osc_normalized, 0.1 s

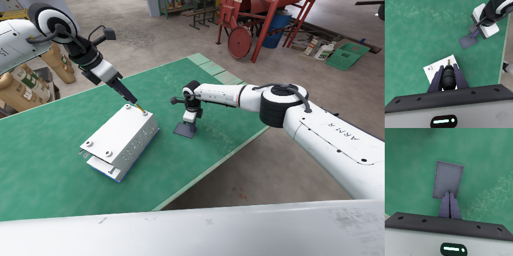R 550 -27 15, -1 0 -100, 93 -36 0, 2. L 546 219 253, 20 -20 -96, -68 -73 1, 30. Base. Camera 142 -4 592, 58 -3 -81, -5 -100 0

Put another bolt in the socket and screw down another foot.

[0.000, 0.000, 0.000, 0.000, 0.000, 0.000, 1.00, 0.000, 0.000, 0.000, 0.000, 0.000, 0.000, 1.00, 0.000, 0.000, 0.000]
